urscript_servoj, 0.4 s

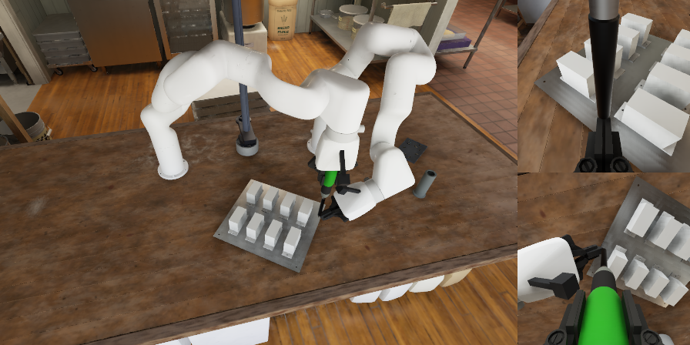R joints 46 36 4 59 -3 85 61, 481 148 1035, 0 -1 -100, -20 -98 1, 34. L joints -37 23 35 132 62 56 -143, 480 176 848, 0 -86 -50, -100 0 0, 0. Camera 989 -172 1624, -68 16 -71, 22 98 0
servoj([0.8080, 0.6253, 0.0749, 1.0333, -0.0495, 1.4873, 1.0691]) # right
rq_move(156) # right
servoj([-0.6515, 0.3978, 0.6089, 2.3106, 1.0797, 0.9722, -2.4989]) # left
rq_move(255) # left

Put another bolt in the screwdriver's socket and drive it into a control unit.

servoj([0.8057, 0.6202, 0.0767, 1.0252, -0.0453, 1.4944, 1.0675]) # right
rq_move(255) # right
servoj([-0.6922, 0.3898, 0.5713, 2.3104, 1.0297, 1.0231, -2.5122]) # left
rq_move(212) # left
